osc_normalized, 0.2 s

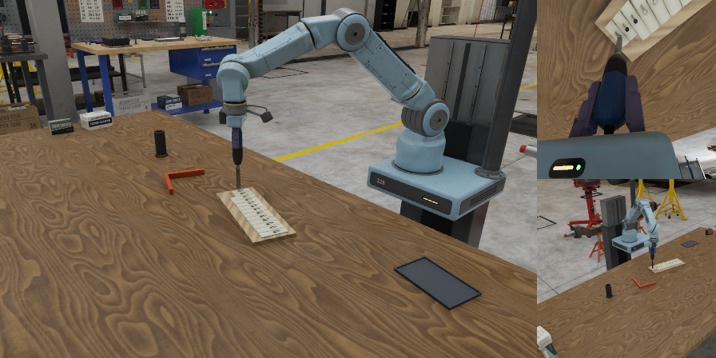R 631 -233 171, 0 0 -100, 70 71 0, 28. Base. Camera 1269 695 551, -58 -71 -40, -78 63 0

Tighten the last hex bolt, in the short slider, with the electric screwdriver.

[-0.010, 0.003, 0.001, 0.000, 0.000, 0.000, 1.00, 0.000, 0.000, 0.000]
